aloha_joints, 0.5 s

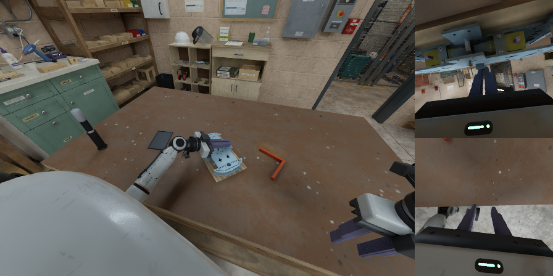R joints 105 51 -108 120 -85 80 62, 386 -205 143, 0 0 -100, 9 -100 0, 44. L joints 8 18 4 91 69 -47 123, 608 229 62, 78 -53 -34, 57 82 2, 6. Torso joints 343. Base. Head 33 43. Camera 140 45 558, 61 40 -68, 54 -84 0
[0.133, 0.319, 0.070, 1.581, 1.212, -0.825, 2.150, 0.05, 1.825, 0.887, -1.889, 2.100, -1.491, 1.391, 1.090, 0.34, 0.343, 0.000, 0.000, 0.000, 0.576, 0.750]

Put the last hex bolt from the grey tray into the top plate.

[0.135, 0.318, 0.071, 1.571, 1.218, -0.823, 2.139, 0.00, 1.825, 0.887, -1.889, 2.100, -1.491, 1.391, 1.090, 0.34, 0.343, 0.000, 0.000, 0.000, 0.575, 0.750]
